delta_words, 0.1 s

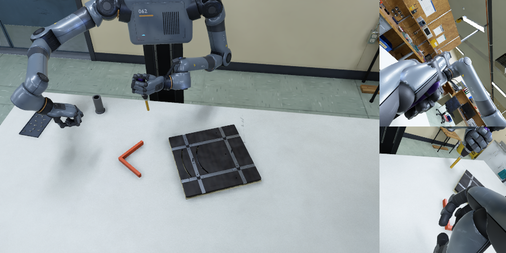R -462 907 865, 1 100 -1, 93 -1 37, 2, tips 18 33 108, 25 60 109, 6 44 75, -13 40 67. L -241 800 1027, -95 -17 27, 26 8 96, 0, tips 68 -95 79, 25 -48 85, 6 -41 77, -13 -42 76. Base. Camera 1087, 0 73 69, 100 0 0

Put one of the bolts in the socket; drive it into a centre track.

R left 40 down 17 away 16 ccw 8 tipleft 1 close 1t500500500i500500500m500500500r500500500 L right 0 tipaway 0t499499500i500500497m500499496r500500497 B500500500
